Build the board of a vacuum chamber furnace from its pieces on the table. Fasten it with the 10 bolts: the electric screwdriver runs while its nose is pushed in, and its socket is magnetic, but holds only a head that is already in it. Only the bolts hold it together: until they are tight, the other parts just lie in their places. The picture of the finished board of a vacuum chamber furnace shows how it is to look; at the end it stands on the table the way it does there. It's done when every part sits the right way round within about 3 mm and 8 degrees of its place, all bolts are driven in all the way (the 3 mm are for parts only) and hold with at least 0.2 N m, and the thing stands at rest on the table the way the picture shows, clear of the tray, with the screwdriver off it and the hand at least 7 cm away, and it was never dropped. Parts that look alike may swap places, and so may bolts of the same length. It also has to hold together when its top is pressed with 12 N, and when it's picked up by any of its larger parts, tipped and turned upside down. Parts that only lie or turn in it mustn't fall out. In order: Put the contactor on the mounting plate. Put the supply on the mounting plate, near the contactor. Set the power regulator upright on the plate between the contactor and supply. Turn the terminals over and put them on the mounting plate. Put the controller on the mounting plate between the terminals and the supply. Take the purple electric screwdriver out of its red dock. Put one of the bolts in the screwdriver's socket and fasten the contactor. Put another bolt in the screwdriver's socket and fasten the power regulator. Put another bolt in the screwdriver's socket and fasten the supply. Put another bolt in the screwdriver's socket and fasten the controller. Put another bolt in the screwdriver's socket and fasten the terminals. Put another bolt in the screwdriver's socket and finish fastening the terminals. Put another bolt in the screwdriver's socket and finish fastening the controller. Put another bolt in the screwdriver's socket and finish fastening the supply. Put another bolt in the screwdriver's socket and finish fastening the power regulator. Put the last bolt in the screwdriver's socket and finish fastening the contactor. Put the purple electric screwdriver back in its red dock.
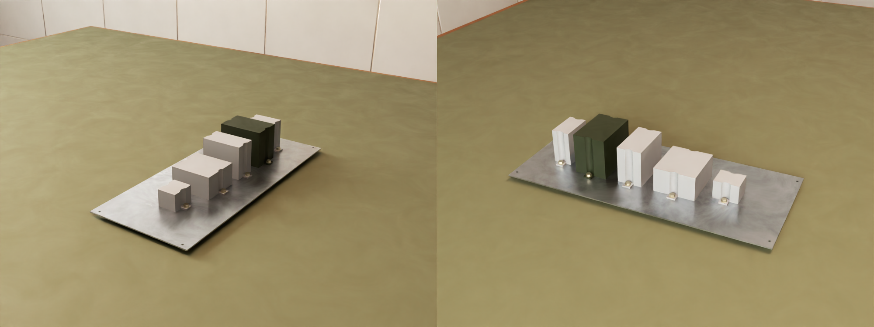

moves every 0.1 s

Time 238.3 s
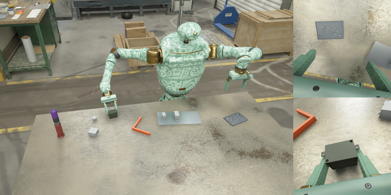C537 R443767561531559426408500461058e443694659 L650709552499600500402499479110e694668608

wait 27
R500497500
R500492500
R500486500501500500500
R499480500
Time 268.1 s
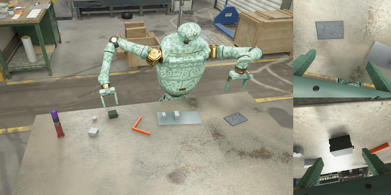C537 R439758570527571435592500538084e444668653 L650709552499600500402499479110e694668608

R501504498
R503508494
R505514487
R507518483
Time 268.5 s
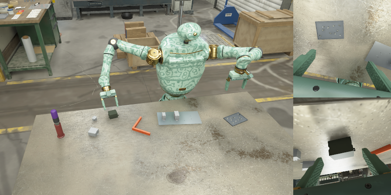C537 R440762566527571435592500538084e442671651 L650709553499600500402499479110e694668608

R507517483
R504513486
R503509491
R502505496
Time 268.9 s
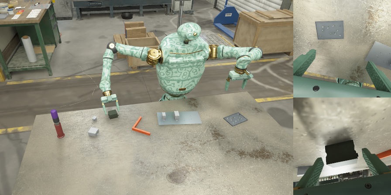C537 R442767561527571435592500538084e440676645 L650709552499600500402499479110e694668608

R501502499500501501500
R501500500
hold
R500499500500500500460
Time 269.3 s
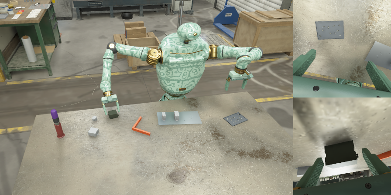C537 R442768561526571435593501537084e440676645 L650709552499600500402499479110e694668608

hold
hold
hold
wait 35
R500496501
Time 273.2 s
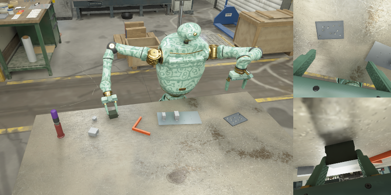C537 R442768560526571435593501538058e440676645 L650709552499600500402499479110e694668608

R500491501
R501484501500499500500e503490505
R502479501500498501500
R504479500499495503500
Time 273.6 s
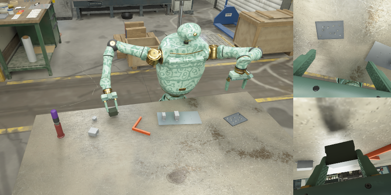C537 R443761561526572436592502539058e441672646 L650709552499600500402499479110e694668608

R508483499498491506500
R511487499497488508500
R514489499497485509500
R515490499497484509500
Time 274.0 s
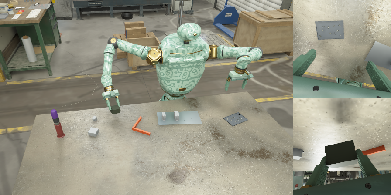C537 R448756560530573438582514556058e443667646 L650709552499600500402499479110e694668608

R514491499497484509500
R513492499496485509500
R513492499496485509500
R513491499496484509500
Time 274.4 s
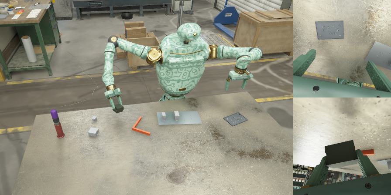C537 R453752560533574442564527571058e443664646 L650709552499600500402499479110e694668608

R515491500496484509500
R515492500496484509500
R515491499496484509500
R513491499495484508500
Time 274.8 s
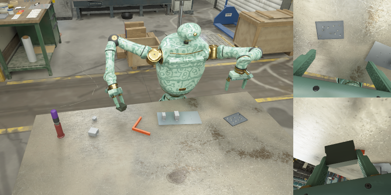C537 R460749559536576446542539582058e444662645 L650709552499600500402499479110e694668608

R513492500495484507500
R512492500495484508500e500500502
R512492500495484508500
R513492500495484507500
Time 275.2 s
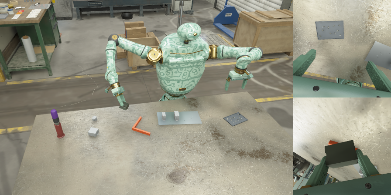C537 R465746559540576449516549586058e444661645 L650709552499600500402499479110e694668608

R514492500495483507500
R515493499495484507500
R517495499494484507500
R519496499494484507500
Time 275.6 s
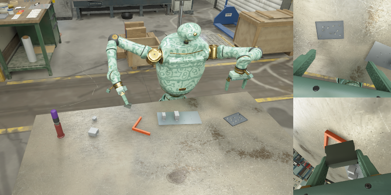C537 R472744559544577453490556583058e444661644 L650709552499600500402499479110e694668608

R519496498494483506500
R520497499494483506500
R520498500494484506500
R521499500493484506500
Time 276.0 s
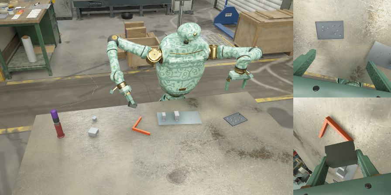C537 R480743558547577458465560572058e444661641 L650709552499600500402499479110e694668608

R521499499493483506500
R520499498493483505500
R520500498493483505500
R520499499493484505500e497508492
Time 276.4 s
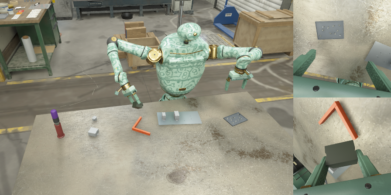C537 R489743557551577462445563554058e443663637 L650709552499600500402499479110e694668608

R520498500493484505500
R520498501493483504500
R519499501493483504500
R520499500492483504500
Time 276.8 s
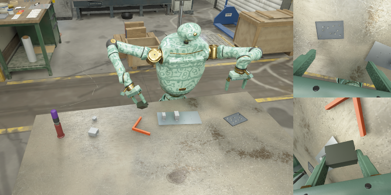C537 R497743557554577467429563532058e441666634 L650709552499600500402499479110e694668608

R520498499492484504500
R520497498492484504500
R520497499492484504500
R520498500492483503500
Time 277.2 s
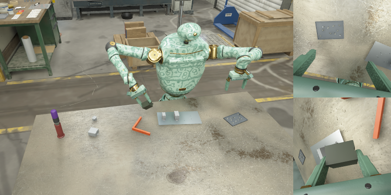C537 R506742557557577471421561507058e441669629 L650709552499600500402499479110e694668608

R520499499492483502500
R519498498492484502500
R520498498491484503500
R521498498491484503500
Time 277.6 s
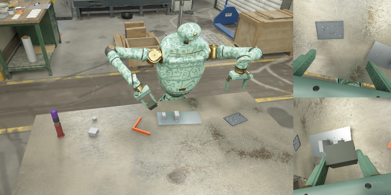C537 R514742556560576476420557480058e440674623 L650709552499600500402499479110e694668608

R521499499491484502500
R519500499491483501500
R517502499491483501500
R515503498491484502500
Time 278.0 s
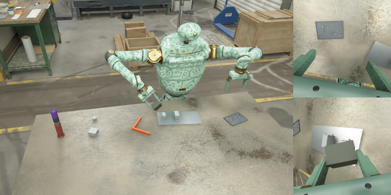C537 R521743555563575482427550454058e440681617 L650709552499600500402499479110e694668608

R514504499491484502500
R514504500491484501500
R514504500491484500500
R513504500491484500500
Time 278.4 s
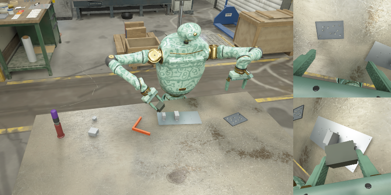C537 R527745555566574487440541432058e441687611 L650709552499600500402499479110e694668608

R512505500490484501500
R513505500490484500500
R514505500490484500500
R513505500490484500500
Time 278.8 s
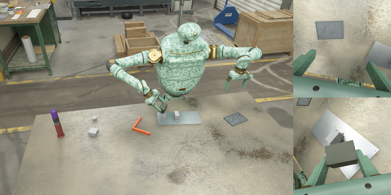C537 R533747554568573492458530414058e443694606 L650709552499600500402499479110e694668608

R513504499490484500500
R513504500490485499500
R513505500490485499500
R513505500490484498500
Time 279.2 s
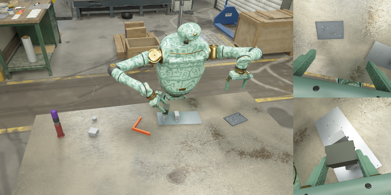C537 R538750554570572497479517404058e445700602 L650709552499600500402499479110e694668608

R513505500490484498500
R513504501490485498500
R512503501490486499500e507507490
R508502501493490499500
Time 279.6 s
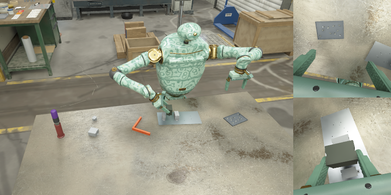C537 R543752554571570503501503400058e448705597 L650708552499600500402499479110e694668608

R505501500496493499500
R503500500498497499500
hold
R500499501
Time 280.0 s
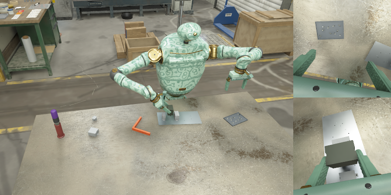C537 R544752554572570504505500400058e449706596 L650709552499600500402499479110e694668608

R499499501500500500500
hold
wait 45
R501501501
R501504501500499500500
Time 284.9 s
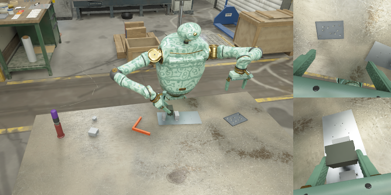C537 R544752554572570504505500400058e449706596 L650709552499600500402499479110e694668608

R501511501501499501500
R501517501
R501519501
R500518501
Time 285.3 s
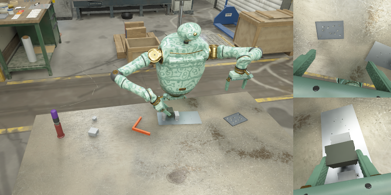C537 R544758554571570505506501400058e450709595 L650709552499600500402499479110e694668608

R499513501
R499507500
R500502499
hold
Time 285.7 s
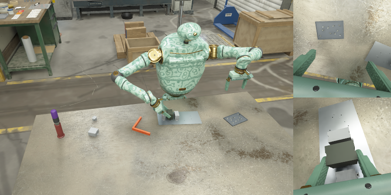C537 R544763554571570505506501400058e451710595 L650709552499600500402499479110e694668608

hold
R500499501
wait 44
R500500500
R500501500
R501502500
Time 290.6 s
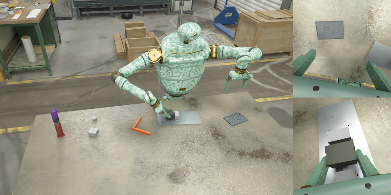C537 R544763554571570505506501400058e451711595 L650709552499600500402499479110e694668608

R501503500
R500504500
R500504501
R500503501
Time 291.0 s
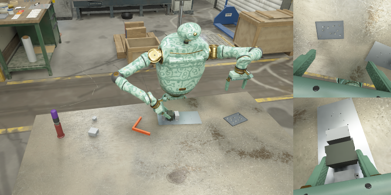C537 R545765554571570505506501400058e451711595 L650709552499600500402499479110e694668608

R500502501
hold
hold
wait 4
R500502500501500500514
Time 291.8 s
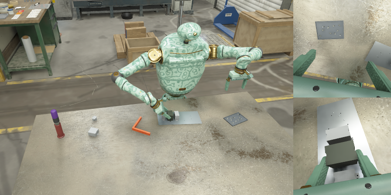C537 R545765554571570504506500400058e451712595 L650709552499600500402499479110e694668608

hold
R501500501
hold
hold
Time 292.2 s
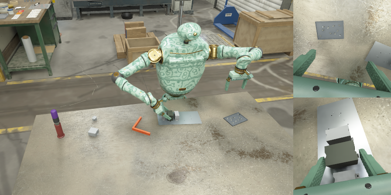C537 R545765554571570505506501400072e451712595 L650709552499600500402499479110e694668608

hold
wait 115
R500498500
R500493499
R500487499
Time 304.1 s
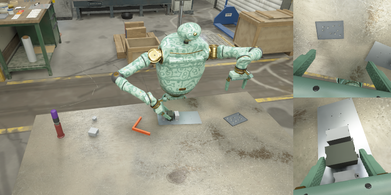C537 R545764554571570505506501400072e451711595 L650709552499600500402499479110e694668608

R500477500
R499467500
R498462500
R499463500
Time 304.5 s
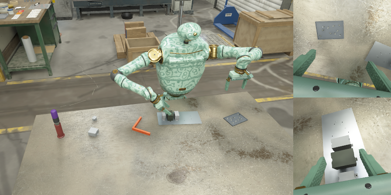C537 R544752553571570505506501400072e450707595 L650709552499600500402499479110e694668608

R500471500
R501480500
R501490500
hold
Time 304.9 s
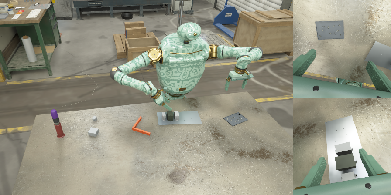C537 R545743553571570505506501400072e449704595 L650709552499600500402499479110e694668608

hold
hold
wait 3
B500495500
B500485500
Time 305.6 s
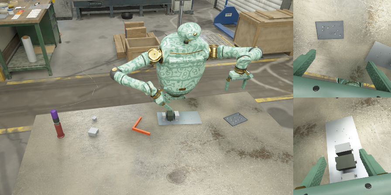C537 R544743553571570505506501400072e449704594 L649709552499600500402499479110e693668608

B500474500
B500464500
B500456501
B500449501
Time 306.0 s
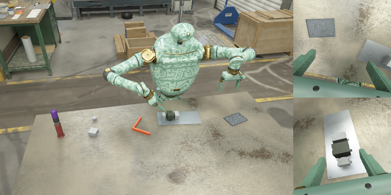C537 R530743550571570505506501400072e435704592 L635709550499600500402499479110e680668605

B501444501
B501442501
B500440501
B500441500
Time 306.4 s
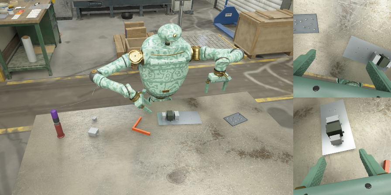C537 R507743545571570505506501400072e412704586 L612709545499600500402499479110e656668601

B500445500
B500452501
B500459501
B501467500
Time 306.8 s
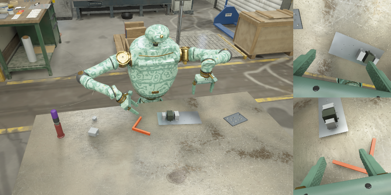C537 R487743541571570505506501400072e391704582 L592709541499600500402499479110e636668597

B501478500
B500489500
hold
hold
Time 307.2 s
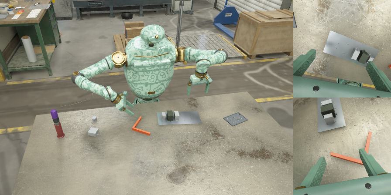C537 R481743539571570505506501400072e386704581 L586709539499600500402499479110e630668595

hold
hold
hold
hold
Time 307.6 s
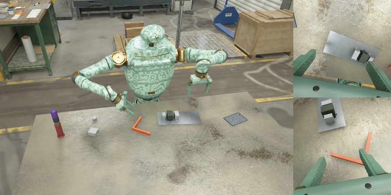C537 R481743540571570505506501400072e386704581 L586709539499600500402499479110e630668595

hold
hold
hold
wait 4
R500500501500500500483
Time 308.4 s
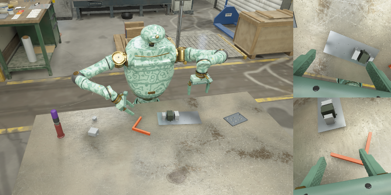C537 R481743540571570505506501400072e386704581 L586709539499600500402499479110e630668595

R497500501502501501500
R494501501504502502500
R488503500508504504500
R483505500511506507500
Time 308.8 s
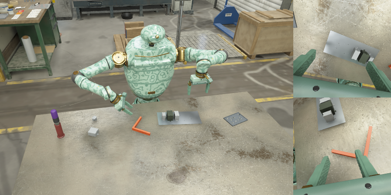C537 R477744540568572508502510401055e385704581 L586709539499600500402499479110e630668595

R480505502514507508500
R479505503514508509500
R478506503514509509500
R478506502514509510500
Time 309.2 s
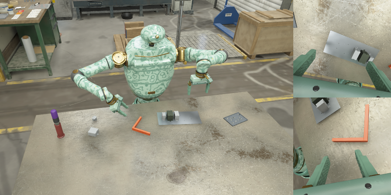C537 R468746540560578516487529405055e385702582 L586709539499600500402499479110e630668595

R478506501513508510500
R478505501513508510500
R477505501513509511500
R477505502512509512500
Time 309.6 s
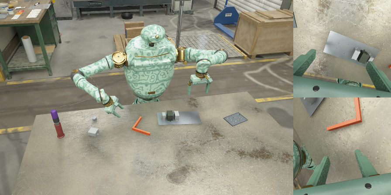C537 R459749541551583524470544415055e384701581 L586709539499600500402499479110e630668595

R477506501511510512500
R477506501511510512500
R476506501511509512500
R477506501510509512500
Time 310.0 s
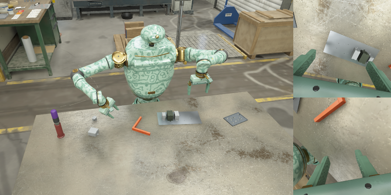C537 R449751541541586532451550428055e385700581 L586709539499600500402499479110e630668595

R478506501510510513500
R478505501510510513500
R477504500509510513500
R477504500508510514500
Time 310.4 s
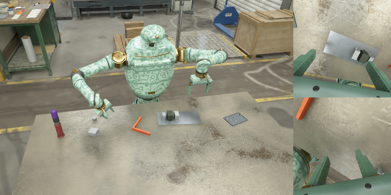C537 R441753541531587538434549442055e385700580 L586709539499600500402499479110e630668595

R477505501508509514500
R477505501508509514500
R477506501507510515500
R477505501506510515500
